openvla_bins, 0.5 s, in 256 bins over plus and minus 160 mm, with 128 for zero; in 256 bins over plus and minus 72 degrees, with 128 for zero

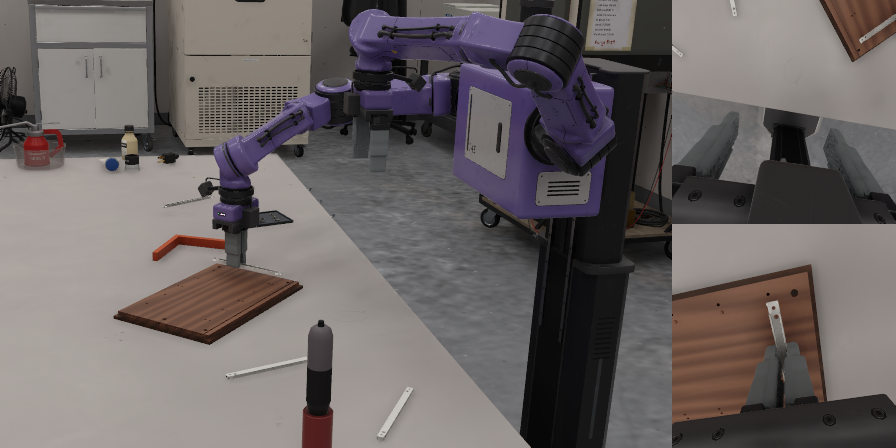R -202 72 1851, -3 96 29, 48 -24 84, 9. L 57 -116 1608, -4 96 29, -25 -29 92, 94. Base. Camera 667, 4 -96 -29

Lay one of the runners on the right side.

127 132 129 129 127 128 1 128 128 128 128 128 128 255 128 128 128
